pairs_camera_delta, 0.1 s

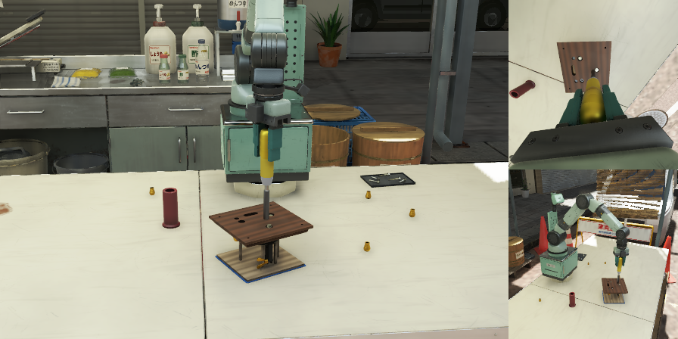R 28 -37 1400, -1 95 33, 65 25 -72, 35. Camera 707, 1 -94 -33

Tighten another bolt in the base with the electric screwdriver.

position x=+2 y=+2 z=-4 grip=-10
